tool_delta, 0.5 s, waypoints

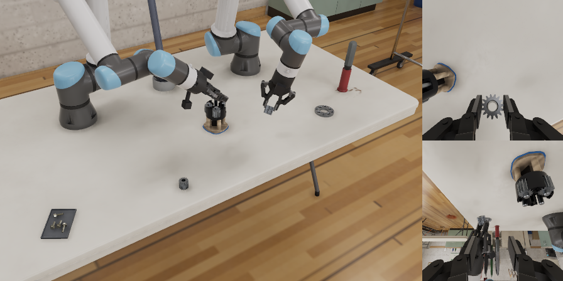R 35 762 1249, 65 64 41, -53 0 85, 46. L 236 848 1327, -24 96 12, 94 26 -22, 31. Camera 985, 1 61 79, 100 -1 0

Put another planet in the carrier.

R500500500500500500500 L486445469505453548488
